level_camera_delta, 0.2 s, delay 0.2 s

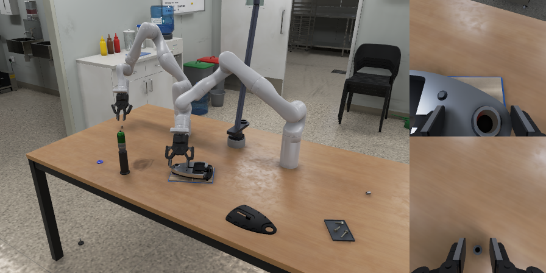R -520 769 1981, -2 82 -57, -100 0 4, 28. L -123 793 1418, -5 72 -69, -100 1 8, 72. Camera 844, 0 42 91, 100 0 0

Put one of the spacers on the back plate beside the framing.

R500500500 L501500499500500500513
